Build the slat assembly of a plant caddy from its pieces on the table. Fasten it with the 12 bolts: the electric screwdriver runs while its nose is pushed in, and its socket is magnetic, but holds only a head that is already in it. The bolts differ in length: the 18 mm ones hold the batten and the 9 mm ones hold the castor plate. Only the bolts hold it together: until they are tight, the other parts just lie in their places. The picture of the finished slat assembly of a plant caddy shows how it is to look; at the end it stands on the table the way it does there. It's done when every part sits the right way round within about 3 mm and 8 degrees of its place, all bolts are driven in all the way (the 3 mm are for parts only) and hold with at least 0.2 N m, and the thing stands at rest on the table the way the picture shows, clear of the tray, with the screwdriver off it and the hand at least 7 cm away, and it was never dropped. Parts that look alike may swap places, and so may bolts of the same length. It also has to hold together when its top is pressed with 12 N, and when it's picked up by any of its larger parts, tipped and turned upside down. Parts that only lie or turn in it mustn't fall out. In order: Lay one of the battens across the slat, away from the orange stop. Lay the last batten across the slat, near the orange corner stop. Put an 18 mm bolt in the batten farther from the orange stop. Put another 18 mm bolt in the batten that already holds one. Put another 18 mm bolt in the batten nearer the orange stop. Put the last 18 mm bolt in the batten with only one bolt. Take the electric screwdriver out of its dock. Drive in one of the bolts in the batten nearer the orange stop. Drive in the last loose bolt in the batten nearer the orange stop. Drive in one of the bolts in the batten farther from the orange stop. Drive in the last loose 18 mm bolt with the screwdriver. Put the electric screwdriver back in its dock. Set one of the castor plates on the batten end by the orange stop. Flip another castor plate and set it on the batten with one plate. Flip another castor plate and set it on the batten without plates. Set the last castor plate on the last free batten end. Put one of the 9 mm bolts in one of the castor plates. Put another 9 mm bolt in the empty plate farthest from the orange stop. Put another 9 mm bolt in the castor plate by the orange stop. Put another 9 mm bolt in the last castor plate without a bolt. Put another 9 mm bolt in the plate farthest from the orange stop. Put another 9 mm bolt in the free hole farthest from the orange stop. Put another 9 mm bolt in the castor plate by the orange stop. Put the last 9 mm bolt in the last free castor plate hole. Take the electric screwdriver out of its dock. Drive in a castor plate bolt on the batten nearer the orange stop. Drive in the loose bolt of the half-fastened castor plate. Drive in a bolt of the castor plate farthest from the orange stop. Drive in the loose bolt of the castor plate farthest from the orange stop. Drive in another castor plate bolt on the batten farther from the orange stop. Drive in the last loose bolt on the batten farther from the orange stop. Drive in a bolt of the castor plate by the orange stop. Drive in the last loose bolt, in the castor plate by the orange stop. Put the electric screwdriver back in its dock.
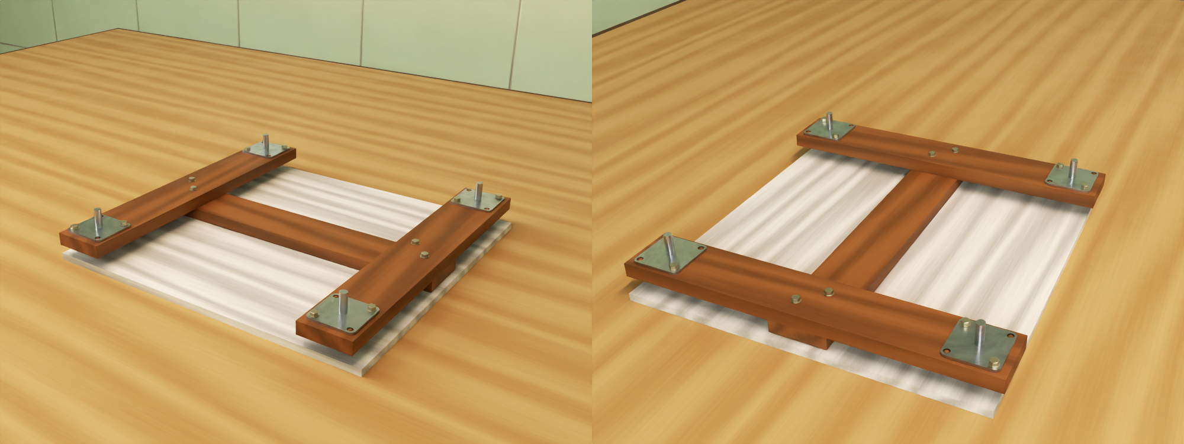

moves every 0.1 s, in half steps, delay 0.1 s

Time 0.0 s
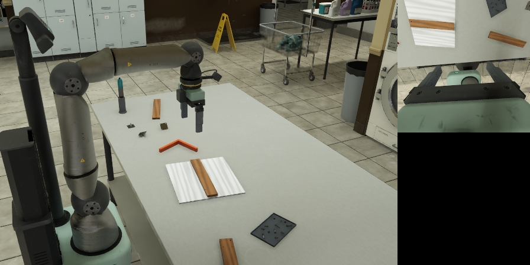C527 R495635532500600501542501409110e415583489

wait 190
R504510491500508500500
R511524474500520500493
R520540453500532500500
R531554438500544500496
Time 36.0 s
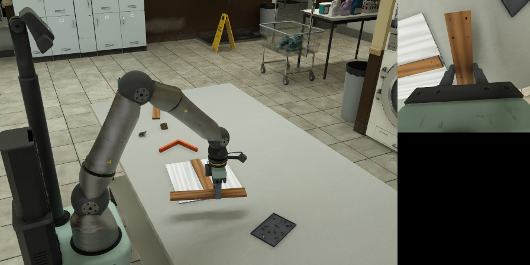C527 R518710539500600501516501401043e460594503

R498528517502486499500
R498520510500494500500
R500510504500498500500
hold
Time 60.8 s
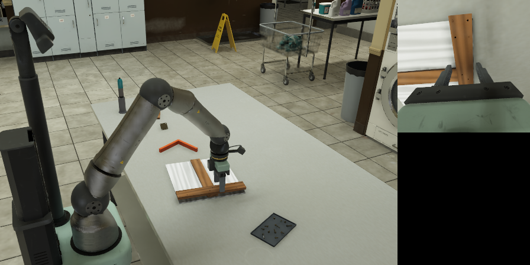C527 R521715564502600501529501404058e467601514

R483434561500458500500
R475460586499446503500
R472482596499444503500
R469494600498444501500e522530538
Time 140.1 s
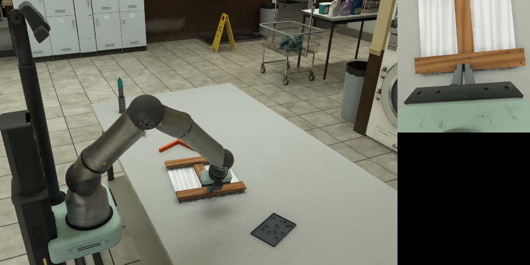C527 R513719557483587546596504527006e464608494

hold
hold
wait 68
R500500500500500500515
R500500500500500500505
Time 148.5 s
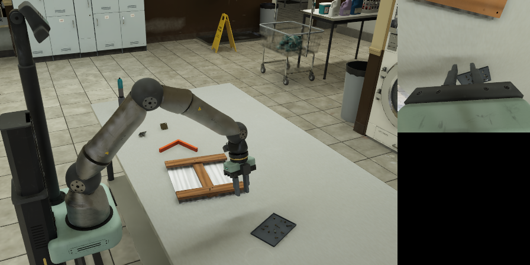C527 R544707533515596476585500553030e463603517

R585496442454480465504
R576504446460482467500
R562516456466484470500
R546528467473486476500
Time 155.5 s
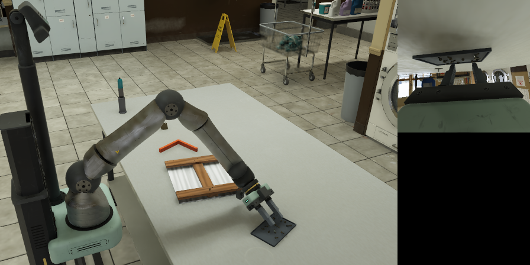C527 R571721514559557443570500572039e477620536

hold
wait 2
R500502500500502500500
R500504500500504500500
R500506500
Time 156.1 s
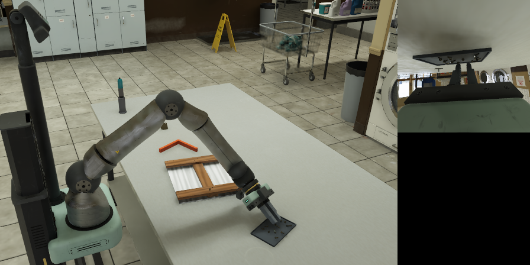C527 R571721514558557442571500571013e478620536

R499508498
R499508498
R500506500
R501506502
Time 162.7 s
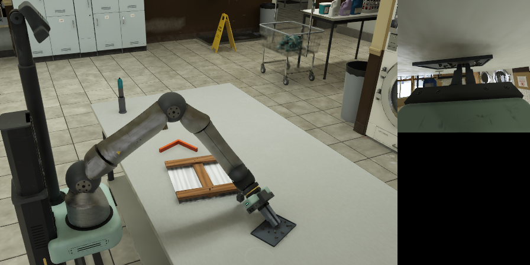C527 R571724513558557442571500570006e479622537

hold
R498494501
R497472504504500503500
R494448506509498509500
R483426511519496519500
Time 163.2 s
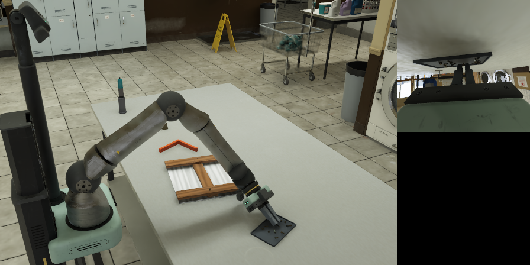C527 R571722514557558442571500570006e477620536

R470420520528494531500
R451442540535492540500
R437472556540492546500
R432490563541492548500
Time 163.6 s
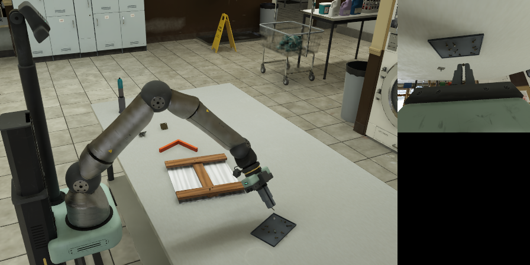C527 R562706521542582461567501574006e466606520

R433496565542490550500
R430498564542490550500
R429498563541490551500
R429500563539490552500e527532449
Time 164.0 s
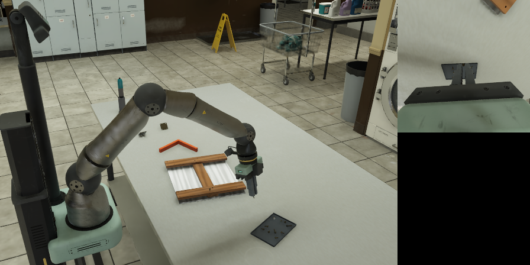C527 R547705534509599492561501579006e467607508

R429502563537490553500
R431502562537492553500
R432502563534492552500
R434504560532492551500
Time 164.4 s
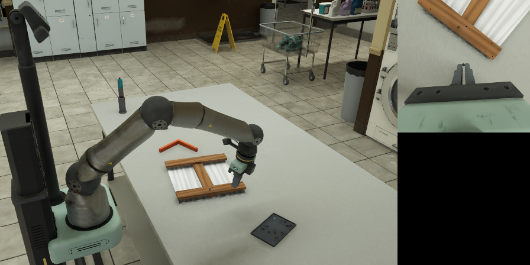C527 R534705547476596515556501583006e472613502

R442508553529492546500
R454518542521494536500
R468528533515496528500
R476536524511496521500
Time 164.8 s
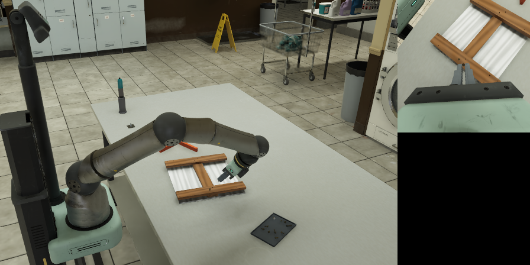C527 R520707559443576532550501586006e483627499

R484538513507498514500
R490530507505498509500
R495520503503498505500
R498510501
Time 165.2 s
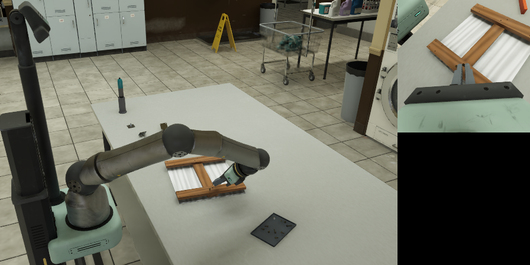C527 R517714562435568535549501587006e486633499

hold
hold
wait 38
R500502500
R500506500501502497500
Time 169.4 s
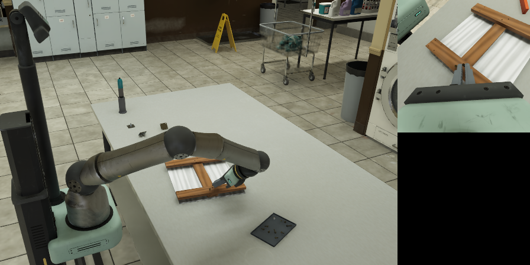C527 R517715562435567535548502588006e487634499

R499510503500502496500
R498508501498500496500
R501508502
R500504500
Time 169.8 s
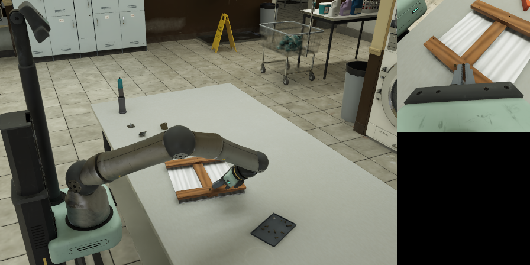C527 R517717562437569535549501587006e487634499

R500502500
R500502500
hold
R500504500
hold
R502502499
hold
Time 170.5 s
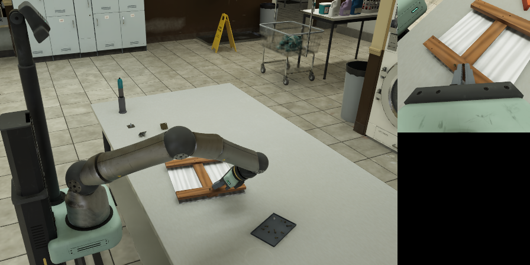C527 R517718562436569535549501587006e487635499

hold
R502500499
hold
R504502498
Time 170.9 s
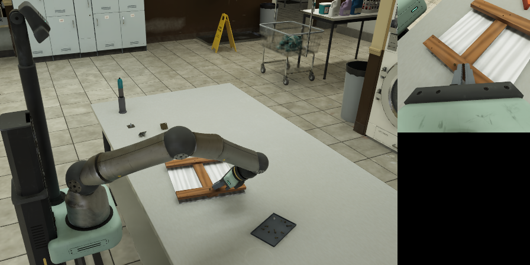C527 R517718562436569535549501587006e487635499

R502502499495500491500
R500502500490500481500
R500502500487500475500
R498502501487500475500
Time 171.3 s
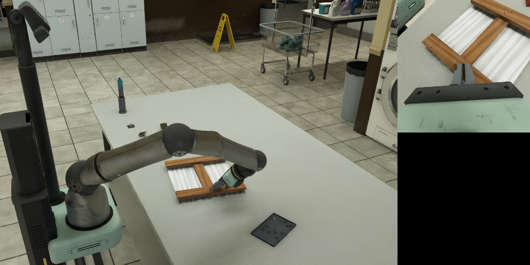C527 R517718562443576531549501587006e484628500

R498502501488500477500
R498502501489500479500
R498502501491500487500
R500502500494500494500
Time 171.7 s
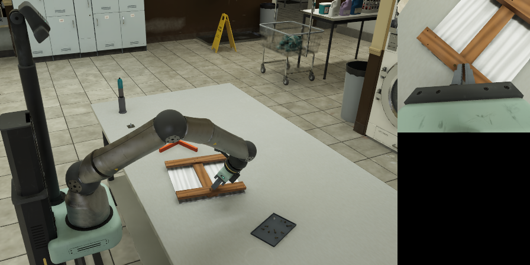C527 R516719563457587524549501587006e479621503

R500502500498500496500
hold
hold
hold
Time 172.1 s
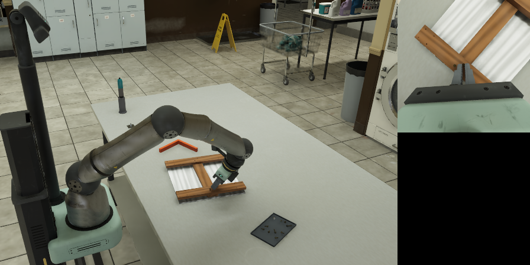C527 R516719563459588523549501587006e478620504

hold
hold
hold
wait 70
R500500500500500500515
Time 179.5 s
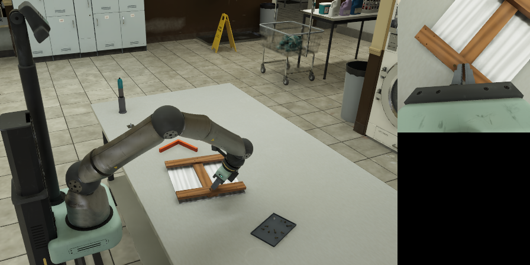C527 R516719563458588523549501587006e478620504

R500500500500500500505
hold
hold
hold
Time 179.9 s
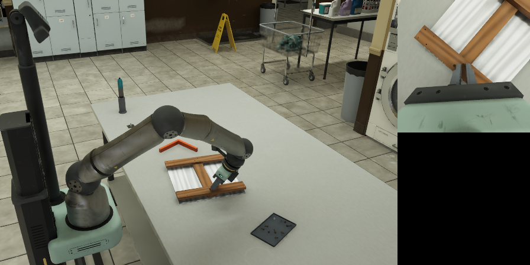C527 R516719563458588523549501587011e478620504

R504486498498498496500
R509462495495494491503
R526450481489488479500
R550456462483480464505
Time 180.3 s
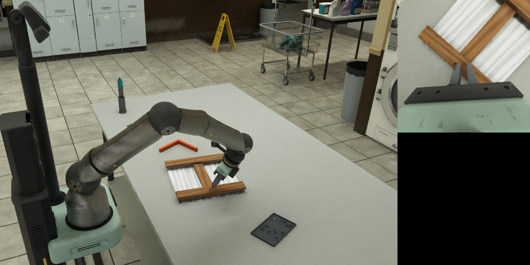C527 R519712561465592517545501590014e474615505

R569470447482476457500
R580484442484474457505
R584494440486476457500
R584496440488476456504
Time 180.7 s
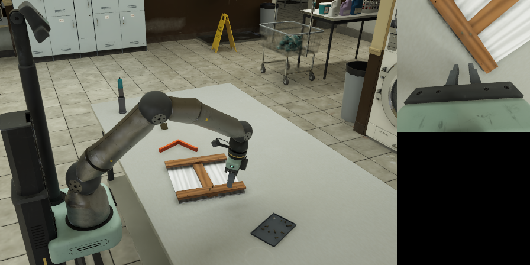C527 R534708550491600502529500596024e470610507

R584496437490476456500
R584494437492476455504
R584496437494476455500
R582498436496478454505
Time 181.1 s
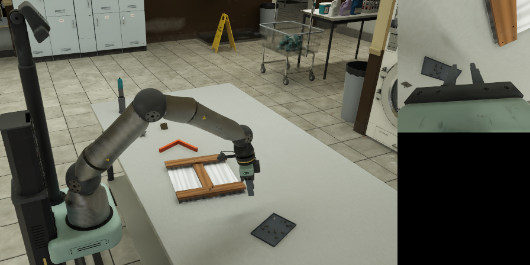C527 R555706535529596497509500600032e466607503

R581500435498478454500
R579498436501476454503
R571506442504478460500
R561518452505482463500
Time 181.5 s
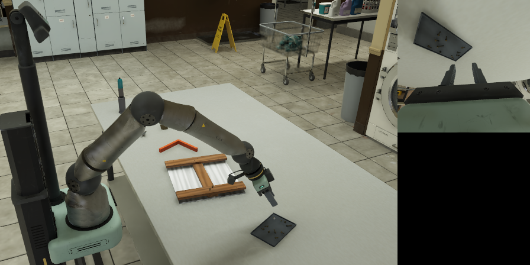C527 R572706521558581505492500600040e466608497

R548530466505486470500
R535536477503490480500
R523542483503492485500
R516546487502494487500
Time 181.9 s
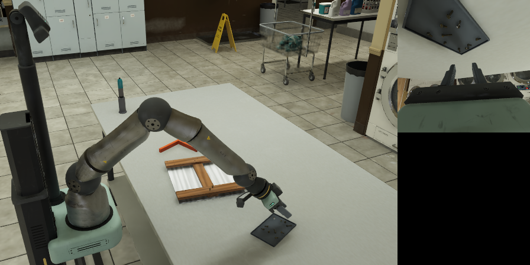C527 R580714515570570513483500598040e472613501

R510538493501496493500
R508526494500498496500
R503516494
hold
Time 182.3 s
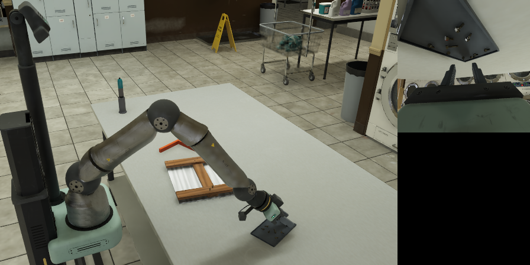C527 R582721514573567515480500598040e476616506

hold
hold
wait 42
R500500500500500500471
hold
